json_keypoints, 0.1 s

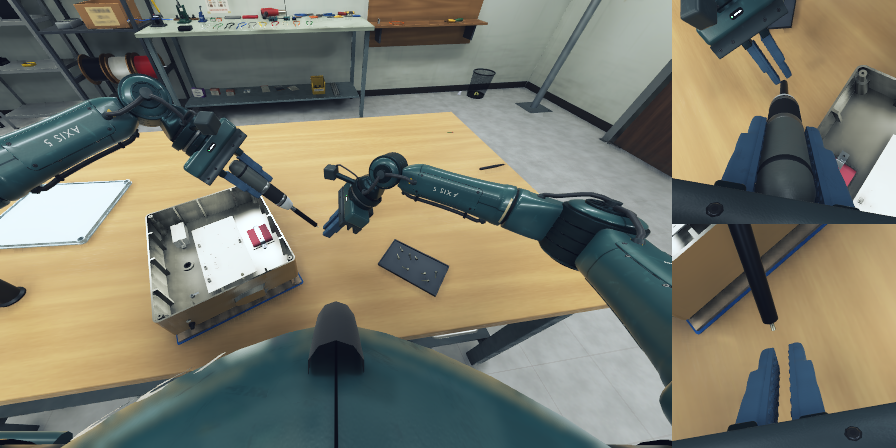R 491 18 72, 0 57 -82, 100 0 0, 10. L 491 152 210, 0 -65 -76, -71 53 -45, 29. Base. Head 0 48. Camera 108 0 518, 67 0 -74, 0 -100 0
{"right": {"points": [491.8, -50.1, 170.8, 476.4, 17.7, 71.9, 506.4, 17.8, 71.8]}, "left": {"points": [490.8, 230.1, 301.7, 473.0, 165.3, 199.2, 508.2, 138.9, 221.7]}, "base": [0.0, 0.0, 0.000], "head": [0.000, 0.839]}

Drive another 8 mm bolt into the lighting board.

{"right": {"points": [490.0, -57.6, 176.3, 474.7, 9.8, 77.1, 504.6, 8.1, 75.8]}, "left": {"points": [490.8, 236.6, 320.4, 477.6, 170.1, 219.8, 504.7, 152.1, 234.5]}, "base": [-0.1, 0.1, 0.000]}
